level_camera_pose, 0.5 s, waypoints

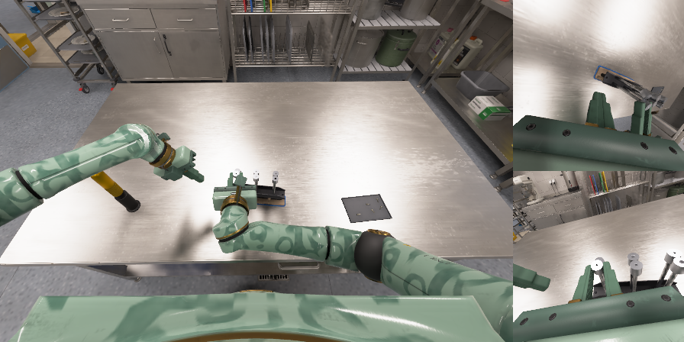R -61 513 339, -5 36 93, 100 1 6, 18. L -178 529 345, 50 86 6, 86 -50 9, 0. Base. Head 0 55. Camera 1432, 0 82 58, 100 0 0
R485628335495536593600501506018 L456632336550586506586450509000 B500500500 E500500

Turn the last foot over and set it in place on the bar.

R485631335495538592600501506000 L456632337550586505586450509000
